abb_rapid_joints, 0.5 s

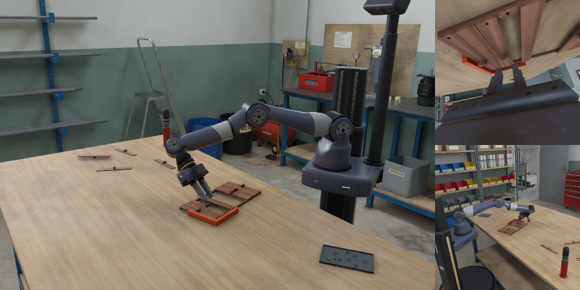R joints 47 83 22 36 104 51, 551 -334 54, 12 71 -69, -99 15 -1, 24. Torso joints 455. Base. Camera 1670 335 660, -83 -47 -30, -49 87 0
MoveAbsJ [46.8,83.0,21.7,36.2,104.0,51.3], vmax, fine, tool0;
g_MoveTo 23.9;
Set_torso [455.0];
Set_base [0.0,0.0,0.0];

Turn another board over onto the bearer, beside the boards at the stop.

MoveAbsJ [46.8,83.0,21.7,36.2,104.0,51.2], vmax, fine, tool0;
Set_base [-26.7,-53.2,0.0];
